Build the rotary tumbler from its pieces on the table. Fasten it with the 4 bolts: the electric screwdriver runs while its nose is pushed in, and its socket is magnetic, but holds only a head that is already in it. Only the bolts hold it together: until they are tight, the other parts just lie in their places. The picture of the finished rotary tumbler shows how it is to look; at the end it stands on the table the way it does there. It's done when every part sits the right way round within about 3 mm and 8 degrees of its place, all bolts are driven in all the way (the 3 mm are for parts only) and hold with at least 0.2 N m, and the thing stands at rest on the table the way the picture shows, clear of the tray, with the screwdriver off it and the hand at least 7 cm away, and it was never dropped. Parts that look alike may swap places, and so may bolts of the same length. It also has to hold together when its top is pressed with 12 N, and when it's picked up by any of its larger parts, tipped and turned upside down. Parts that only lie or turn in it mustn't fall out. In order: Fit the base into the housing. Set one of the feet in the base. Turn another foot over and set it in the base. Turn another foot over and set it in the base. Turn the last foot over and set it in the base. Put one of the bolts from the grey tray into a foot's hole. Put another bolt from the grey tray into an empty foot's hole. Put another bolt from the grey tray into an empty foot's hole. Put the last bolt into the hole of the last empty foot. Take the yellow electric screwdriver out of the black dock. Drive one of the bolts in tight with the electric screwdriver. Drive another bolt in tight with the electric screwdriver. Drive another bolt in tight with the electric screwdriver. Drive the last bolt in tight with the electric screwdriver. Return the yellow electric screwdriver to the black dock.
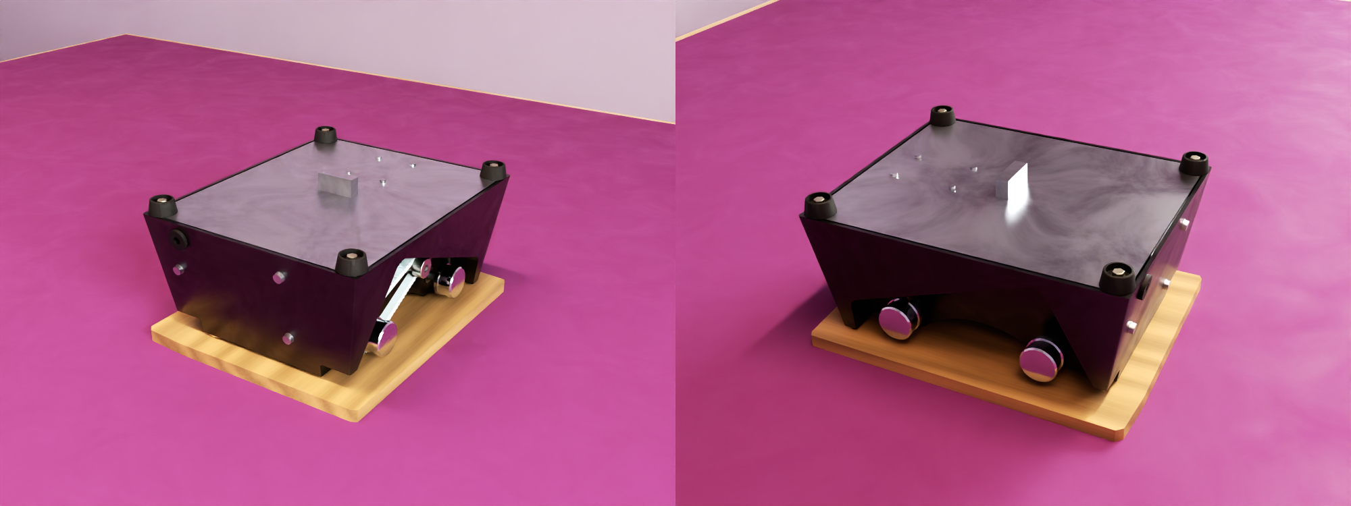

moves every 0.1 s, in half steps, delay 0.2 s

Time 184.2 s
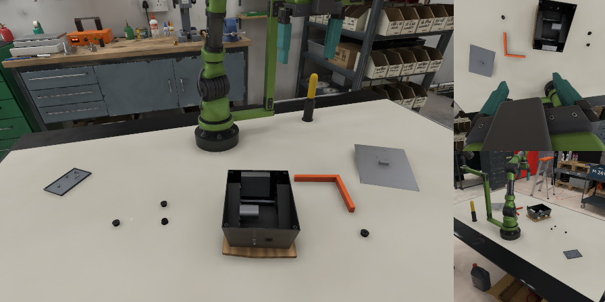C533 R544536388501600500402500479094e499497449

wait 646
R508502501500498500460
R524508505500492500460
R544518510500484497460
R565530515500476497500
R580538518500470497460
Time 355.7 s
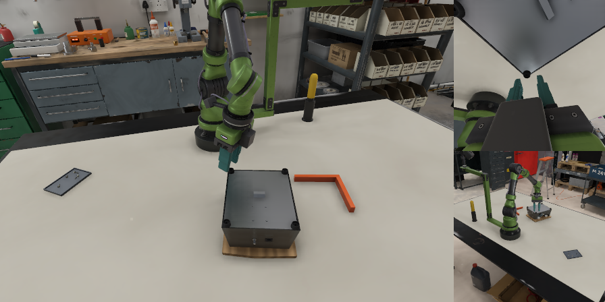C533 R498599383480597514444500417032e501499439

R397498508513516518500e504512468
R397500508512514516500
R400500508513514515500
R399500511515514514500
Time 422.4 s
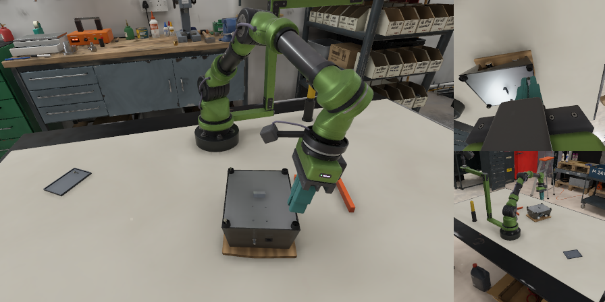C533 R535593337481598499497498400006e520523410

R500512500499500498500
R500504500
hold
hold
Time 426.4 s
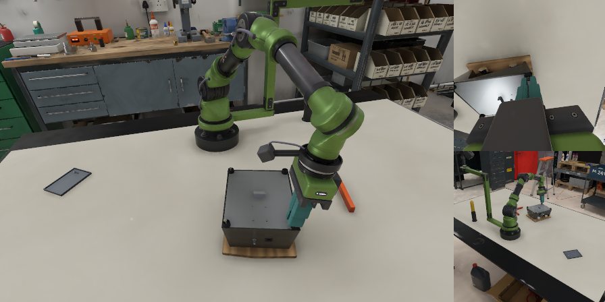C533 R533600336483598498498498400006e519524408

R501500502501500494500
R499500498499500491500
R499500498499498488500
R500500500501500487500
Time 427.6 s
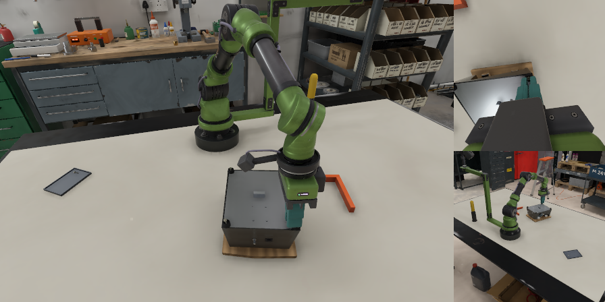C533 R533601336507600497497497400006e511519409

R497502500499500486500
R499502498501500487500
R499502498501500487500
R497502500499500488500
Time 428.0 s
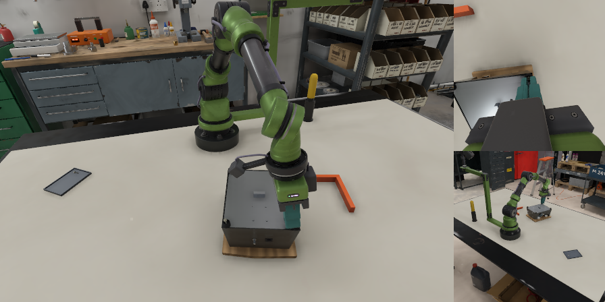C533 R532602336517598497497497400006e506518409

hold
hold
R500500500
hold
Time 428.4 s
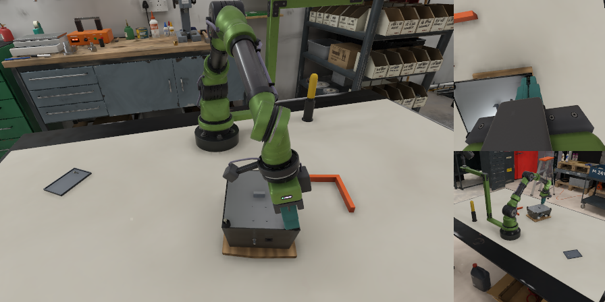C533 R532602336524597496497497400006e503517408

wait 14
R500500500502500499514
R500500500502500499508
hold
hold
hold
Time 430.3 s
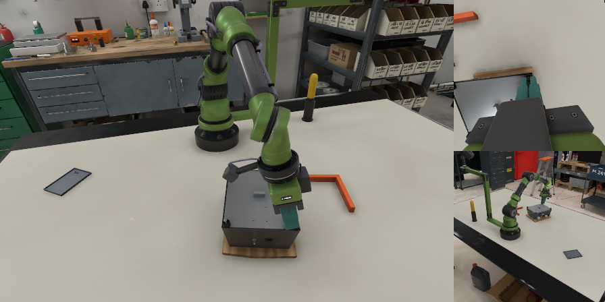C533 R532602336524597497497498400006e503517408

hold
hold
hold
hold
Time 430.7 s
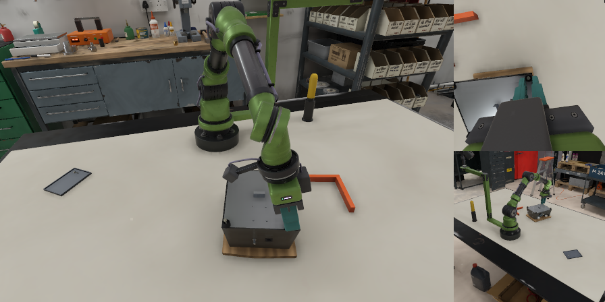C533 R532602336524597497497498400014e503517408

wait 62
R498494501500500500518
R494478505500502500500
R477468512500510503500
R449476525501522504500
R430488533502530506500
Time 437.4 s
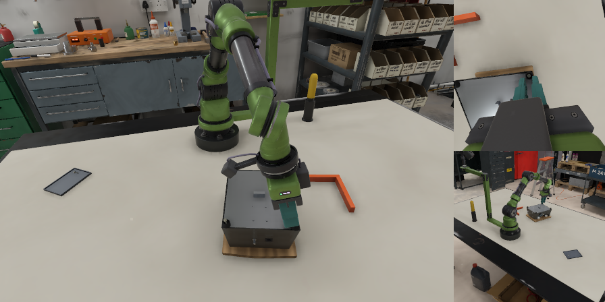C533 R531599337524597497496498400016e503516409

R427498533502536506500
R432504529502536506500
R434508528503536508500
R437508529503536508500
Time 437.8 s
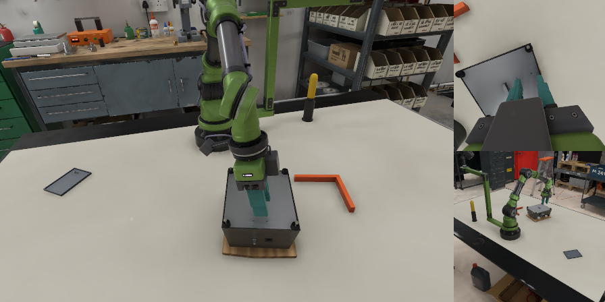C533 R516597343518598492472498404032e500509417

R442506529505536506500
R442506529505536506500
R441506528505536506500
R441504528504536505500e501492514
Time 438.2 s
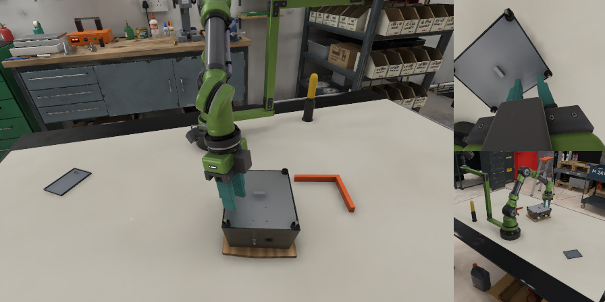C533 R502598350511599491447498415032e498505423

R441502528504536505500
R441502531506536505500
R438502530506536505500
R438504527506536505500
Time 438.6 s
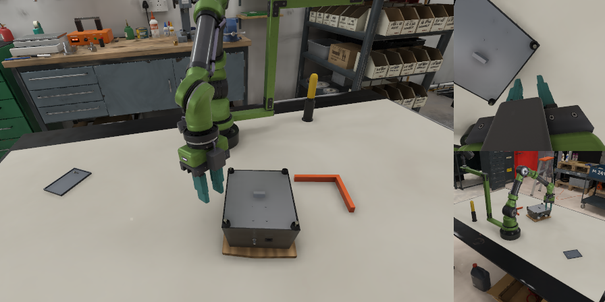C533 R489599356505600492426498433032e497503427

R440504529507536503500
R441504531507536503500
R443504531507536503500
R445506530507536503500
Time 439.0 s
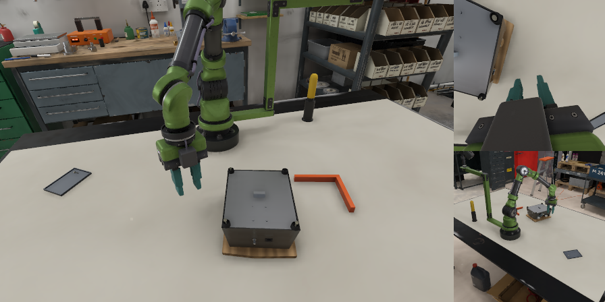C533 R476600362501600496410499456032e495502429

R446504532507536503500
R446504532507536503500
R445506530507536500500
R443506531507536500500
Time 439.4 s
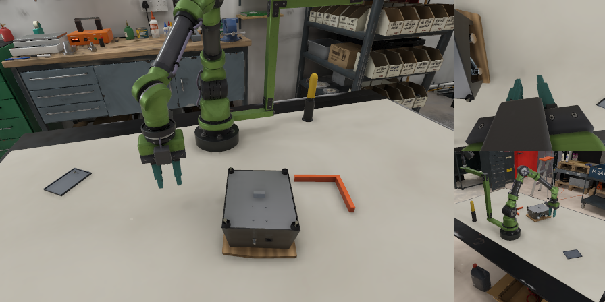C533 R464601369499600501402499482032e493502429

R443506531507536500500
R443506531507536500500
R442504532507536500500
R443504531507536500500
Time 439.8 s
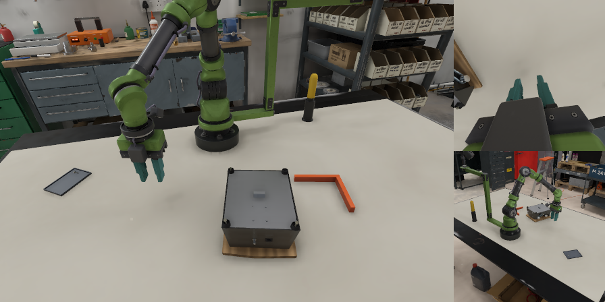C533 R451602376500600506401500510032e490503426

R447506529506534498500
R447508529506534498500
R447506529506536498500
R446506527506536498500
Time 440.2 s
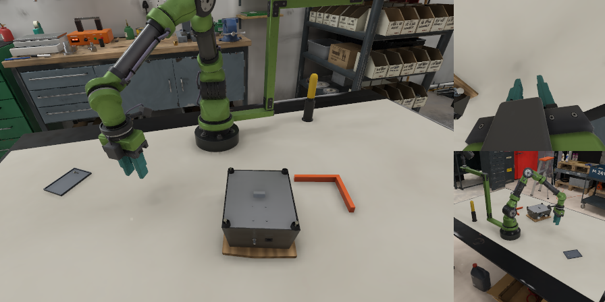C533 R439603383504599511407500537032e486505423

R446508527506536495500
R446508527506536495500
R444510528505536496500
R444510528505536496500
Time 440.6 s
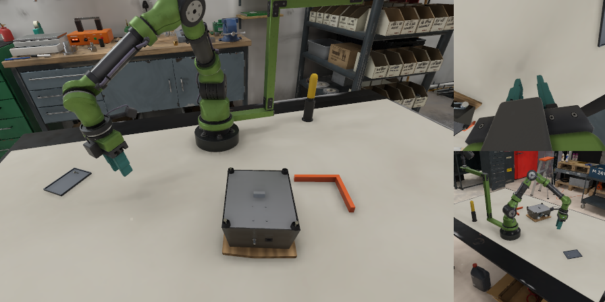C533 R427605389510599514421500561032e480509417

R447508529504536495500e460528479
R447506529504536495500
R446506527504536495500
R446508527504536495500
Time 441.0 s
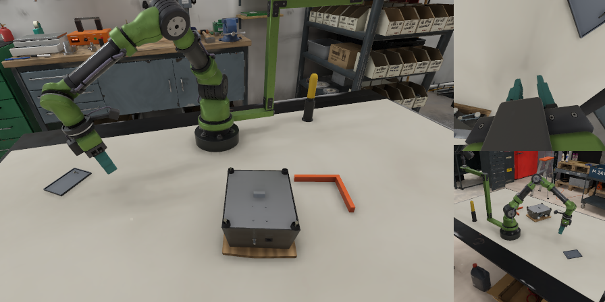C533 R414607396518598513440500580032e471515413

R446508527501536494500
R444508528501536494500
R444506528501536494500
R444506528501536494500
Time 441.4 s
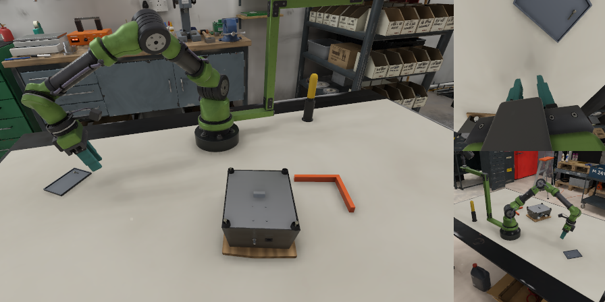C533 R402608402526596509465500594032e460522411

R441506528501536494500
R440508526501536494500
R437508529500536493500e439552517
R436512531500534493500e440564516
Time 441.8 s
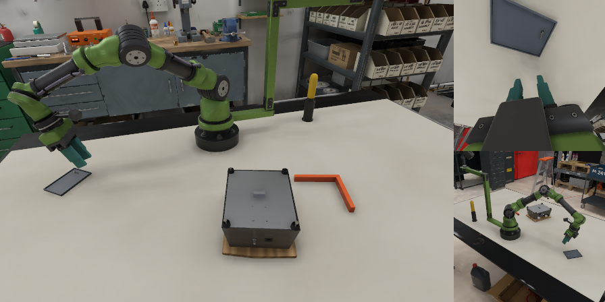C533 R390610408532595502492500600032e447530413

R440522529499528496500e445568516
R450532524499522498500e455566513
R472536513499512498500e474554504
R488530504500504500500
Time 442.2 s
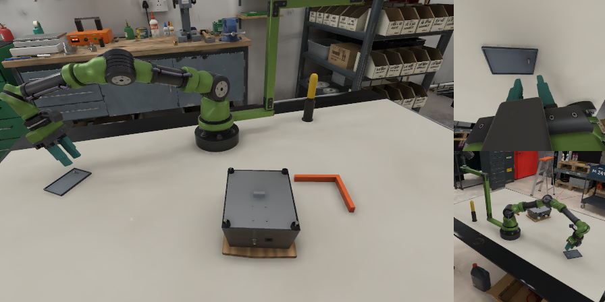C533 R376614415536593494516500599032e433543418

R496516501
hold
hold
hold
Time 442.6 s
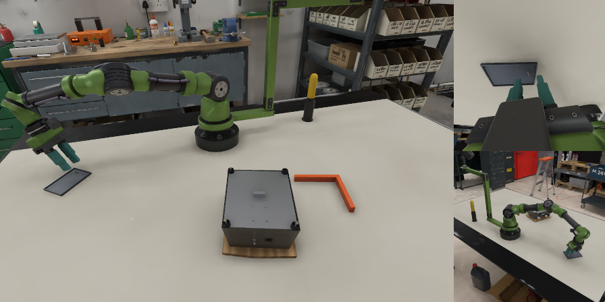C533 R374619416536593493519500598032e429551418

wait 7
R500500500500500500478
R502504499500502500500e503508493
R506510498
R509514499500502500500e507512485
R508514497500502500500
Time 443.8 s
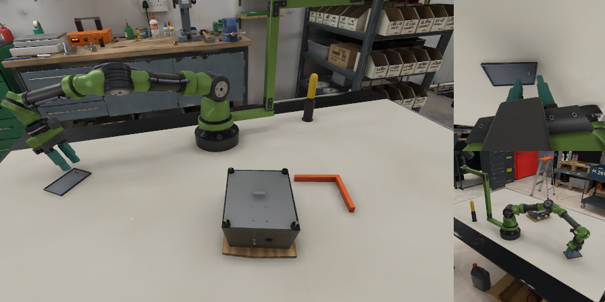C533 R374619416536593492520500598032e430551417

R506512498500502500500
R504512499500502500500
R502512499
R502510499e501512494
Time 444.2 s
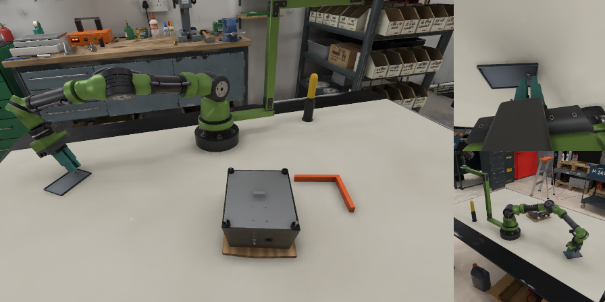C533 R375622415536593492521500598010e431553415

R502510499
R500510500
hold
R500502500
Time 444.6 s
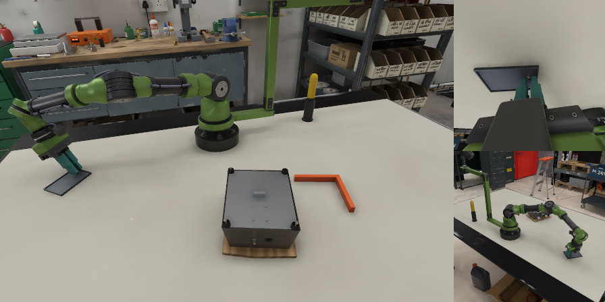C533 R376624415536593492522500598010e431555414

R500500500500502500490
hold
R500500500500500500500
hold
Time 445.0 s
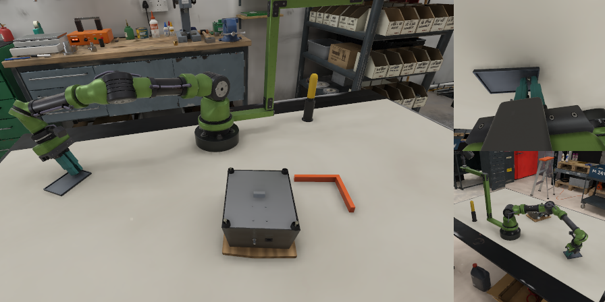C533 R376625415536593491522500597010e431555414

hold
hold
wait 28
R500496500500502500500
R500486500500504500500
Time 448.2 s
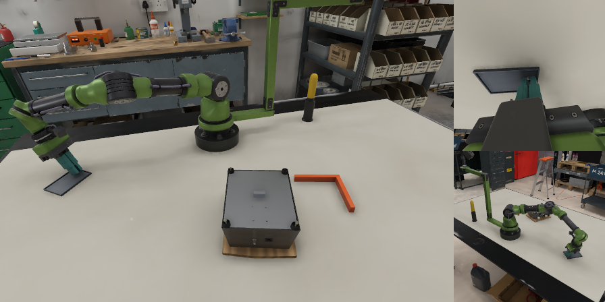C533 R376625415536593491522500597006e431555414

R499482498500512500500
R500488493500524500500
R500496490500534500500
R500498490500536500500
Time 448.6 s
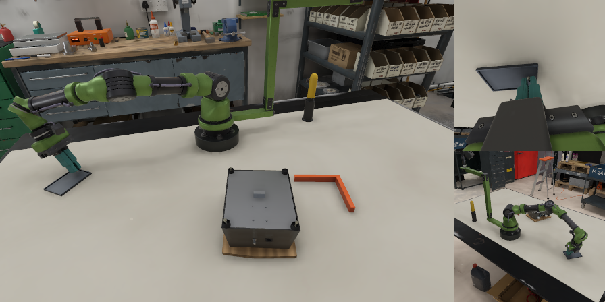C533 R376622415535593489529500596006e431554414

R499500491500536500500
R499500491500538500500
R499500491500538500500e511508485
R497498490500536500500
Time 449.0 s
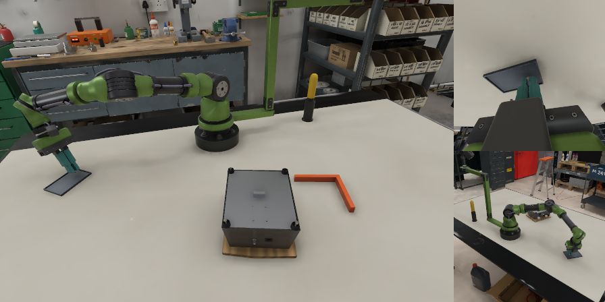C533 R375622413531593480554500584006e433553412

R499500488500536500500
R499500491500538500500
R500500493500538500500
R497500492500536500500e516514481
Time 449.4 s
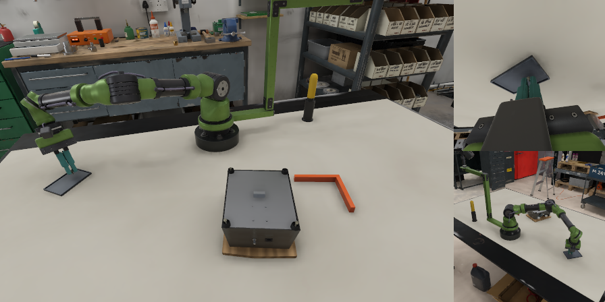C533 R375622410524593472576500565006e436555409

R499500491500536500500
R499500491500534500500
R498504494500530500500
R499508496500520500500
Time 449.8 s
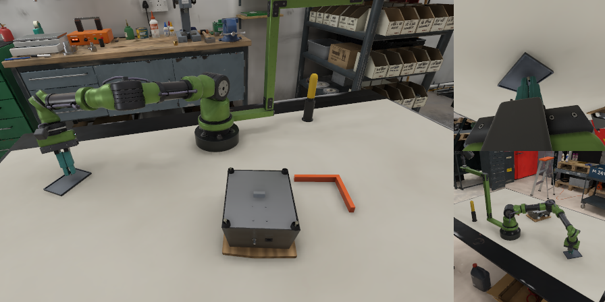C533 R375622409515593466591500541006e439557405

R500512497
R502514499500502500500
R500512500500502500514
R500506500500500500505
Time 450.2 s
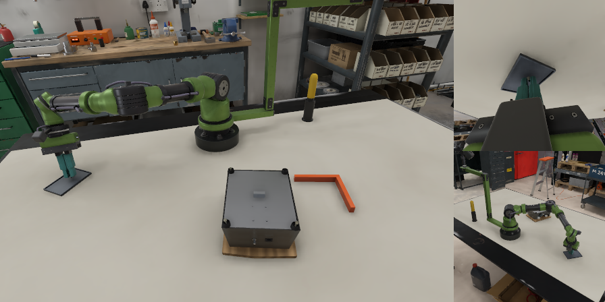C533 R375624408511593465595500530006e441559402

hold
hold
hold
hold
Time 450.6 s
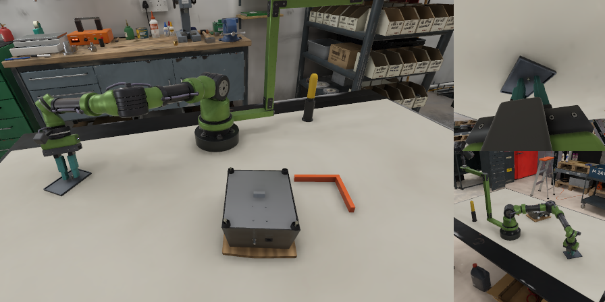C533 R375625408511593464596500530020e441560402

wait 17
R500494500497500500521
R500478503494500499500
R497464507489500498500
R496460508478500494500
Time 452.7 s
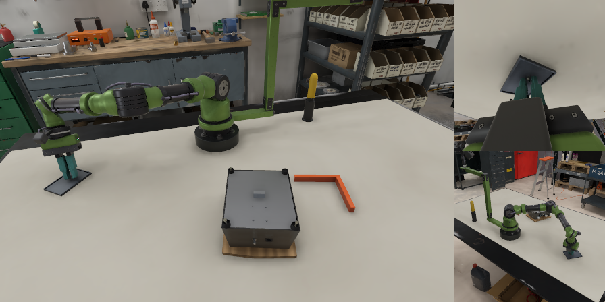C533 R375624408511593464596501530011e441560402

R496464508470500490500e466470545
R499470508466500487500
R497474510465500489500
R497476510466500490500e465486550
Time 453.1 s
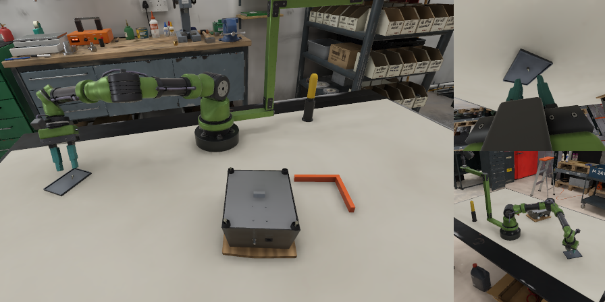C533 R374616409515586450596501530032e436553409

R498486511467500489500e467514536
R499506508471500491500e472558513
R498526504478500494500e479586495
R499534498
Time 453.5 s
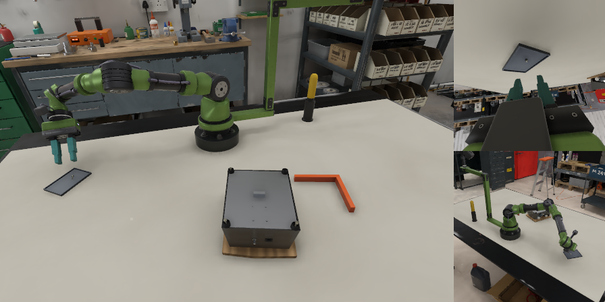C533 R374612411521568430596500529032e429551419

R499532496
R500518497
hold
hold
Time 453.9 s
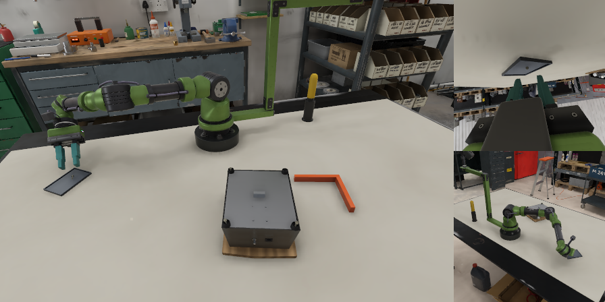C533 R374618412523561424595501530032e426564418

hold
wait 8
R499502498500500500483
R501506494
R503512490
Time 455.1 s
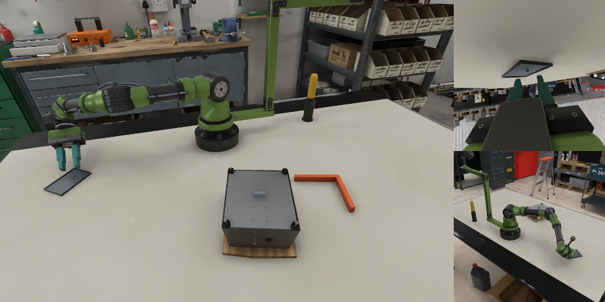C533 R374619412523561424596501530032e426565418

R502514489e502506496
R502514489
R500512493
R500510497e498498504
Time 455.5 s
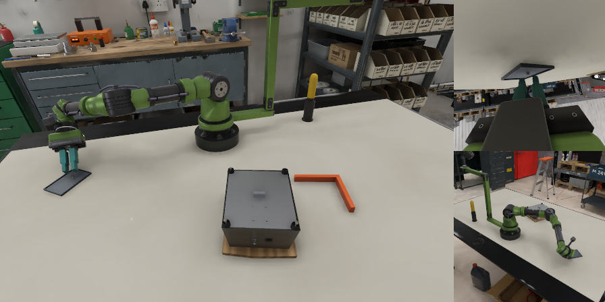C533 R374621410523561424595501530015e427566417

R500508497
R500508497
R502506499500498500500
hold
